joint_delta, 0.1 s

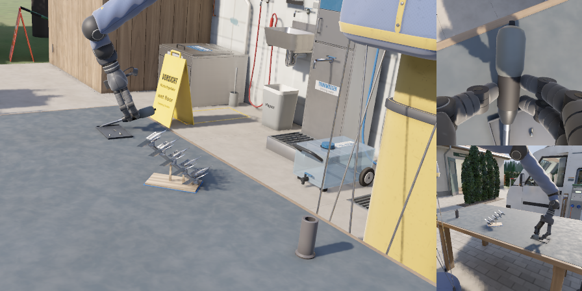R joints 66 61 -117 45 -71 29 10, 480 -868 63, -39 18 -91, 43 90 0, 24, tips 0 -24 176, 15 22 178, -15 23 178. Torso joints 947. Base. Camera 1359 998 657, -54 -78 -32, -84 54 8

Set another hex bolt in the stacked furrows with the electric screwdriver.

R502492495490497500494485t500520493i500483494m500485495 B500500500
